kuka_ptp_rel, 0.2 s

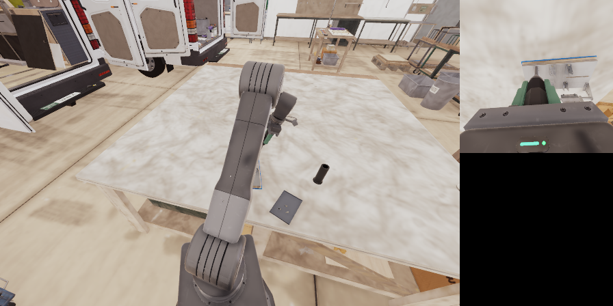R joints 28 54 56 17 73 -113, 611 -298 158, 9 25 -96, -98 19 -5, 32. Torso joints 449. Base. Camera -85 -13 736, 72 -10 -68, -13 -99 0

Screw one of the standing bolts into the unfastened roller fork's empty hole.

PTP_REL {A1 -4.31, A2 -1.36, A3 2.69, A4 -7.46, A5 -3.21, A6 6.52}
GRIP(0.0)
